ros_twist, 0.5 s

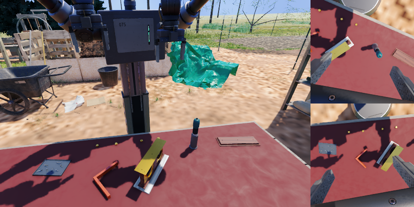R 322 -225 567, 0 1 -100, 2 100 1, 110. L 373 103 508, 0 0 -100, 2 100 0, 110. Base. Camera 1040 -176 665, -84 25 -48, 30 95 -2

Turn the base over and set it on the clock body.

right_twist: {linear: {x: 0.004, y: 0.006, z: -0.001}, angular: {x: -0.01, y: 0.00, z: 0.02}}
right_gripper: {position: 0.110}
left_twist: {linear: {x: -0.001, y: 0.008, z: 0.000}, angular: {x: -0.01, y: 0.00, z: 0.02}}
left_gripper: {position: 0.110}
cmd_vel: {linear: {x: 0.000, y: 0.000}, angular: {z: 0.002}}
